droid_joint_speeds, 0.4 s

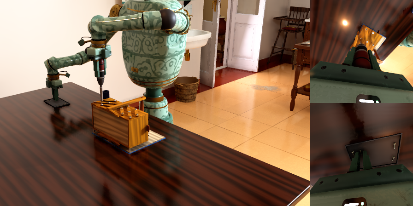R joints 25 30 -16 79 70 -113 47, 462 -365 18, -1 -1 -100, 2 100 -1, 11. L joints 110 35 -107 83 -108 100 -60, 540 215 313, 0 0 -100, -97 -26 0, 35. Torso joints 370. Base. Camera 1432 1478 757, -65 -67 -36, -72 70 1

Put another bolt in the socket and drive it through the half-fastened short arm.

[0.01, -0.01, -0.01, -0.04, -0.03, 0.04, -0.03, 0.90, -0.02, 0.00, 0.00, -0.01, -0.01, -0.02, 0.01, 0.77, 0.000, 0.000, 0.000, 0.000]
